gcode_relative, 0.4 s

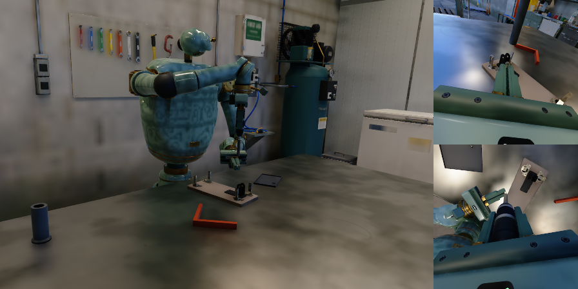R 499 -54 264, 0 0 -100, 71 -70 0, 33. L 489 -47 92, 81 -57 -16, -58 -82 0, 2. Base. Camera 1353 -945 447, -72 66 -21, 67 75 4

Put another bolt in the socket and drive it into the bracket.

T1 G91 G1 X-0.9 Y-0.2 Z-14.8 A0.0 B0.0 C0.0 S0.0
T2 G91 G1 X0.0 Y0.0 Z0.0 A0.0 B0.0 C0.0 S0.0
